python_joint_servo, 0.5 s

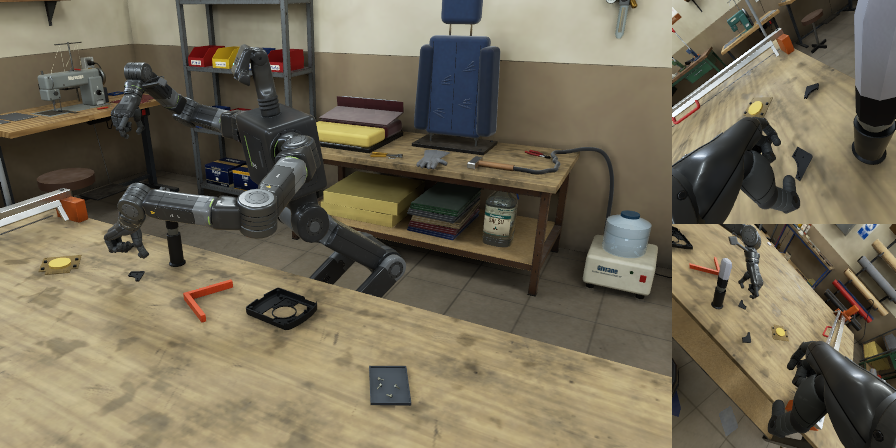R joints 100 71 -52 109 106 -89 -1, 434 -292 291, -1 0 -100, 71 71 -1, 31, tips 16 15 108, 16 79 108, 6 44 74, -10 40 66, -21 39 59. L joints 85 47 -73 88 101 -64 -24, 548 166 72, -12 -6 -99, -48 88 0, 31, tips 16 -15 107, 16 -79 108, 6 -43 74, -10 -40 66, -21 -39 60. Torso joints 182. Base. Camera 721 1642 734, -44 -81 -39, -87 48 -2
right.servo_j([1.741, 1.235, -0.905, 1.906, 1.849, -1.553, -0.024])
right.gripper.move(0.031)
right.move_thumb(0.016, 0.015, 0.108)
right.move_index(0.016, 0.079, 0.108)
right.move_middle(0.006, 0.044, 0.074)
right.move_ring(-0.010, 0.040, 0.066)
right.move_little(-0.021, 0.039, 0.059)
left.servo_j([1.480, 0.829, -1.282, 1.540, 1.770, -1.119, -0.424])
left.gripper.move(0.031)
left.move_thumb(0.016, -0.015, 0.107)
left.move_index(0.016, -0.079, 0.108)
left.move_middle(0.006, -0.043, 0.074)
left.move_ring(-0.010, -0.040, 0.066)
left.move_little(-0.021, -0.039, 0.060)
torso.move(0.182)
base.move(0.000, 0.000, 0.000)

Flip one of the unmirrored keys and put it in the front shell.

right.servo_j([1.745, 1.235, -0.903, 1.906, 1.852, -1.557, -0.022])
right.gripper.move(0.032)
right.move_index(0.015, 0.079, 0.108)
right.move_ring(-0.010, 0.040, 0.065)
left.servo_j([1.456, 0.770, -1.312, 1.456, 1.791, -1.094, -0.514])
left.move_middle(0.007, -0.044, 0.074)
left.move_ring(-0.010, -0.041, 0.066)
torso.move(0.181)
base.move(0.000, 0.000, 0.001)
